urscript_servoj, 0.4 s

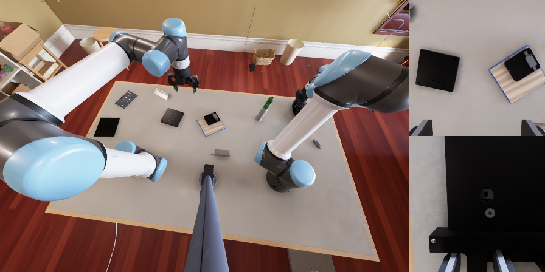R joints -30 25 109 134 90 59, 614 -585 37, 0 0 -100, -100 -2 0, 35. L joints 18 -12 107 95 90 18, 402 168 301, 0 0 -100, 0 -100 0, 85. Camera -100 7 842, 42 5 -91, 12 -99 0
servoj([-0.5235, 0.4343, 1.9024, 2.3372, 1.5684, 1.0263]) # right
rq_move(152) # right
servoj([0.3133, -0.2089, 1.8752, 1.6665, 1.5704, 0.3135]) # left
rq_move(0) # left

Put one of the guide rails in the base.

servoj([-0.5195, 0.4282, 1.9092, 2.3371, 1.5689, 1.0148]) # right
rq_move(255) # right
